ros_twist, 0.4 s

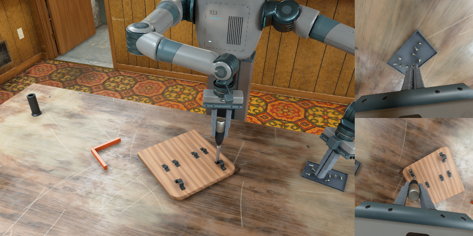R 590 97 169, -1 -1 -100, 25 -97 0, 32. L 532 467 25, 19 -24 -95, 76 65 0, 3. Base. Camera 1486 259 857, -77 -28 -57, -33 94 -1

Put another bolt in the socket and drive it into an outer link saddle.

right_twist: {linear: {x: 0.001, y: 0.000, z: -0.007}, angular: {x: 0.00, y: 0.00, z: 0.00}}
right_gripper: {position: 0.022}
left_twist: {linear: {x: 0.010, y: -0.048, z: 0.080}, angular: {x: 0.19, y: 0.21, z: 0.58}}
left_gripper: {position: 0.000}
cmd_vel: {linear: {x: 0.000, y: 0.000}, angular: {z: 0.000}}
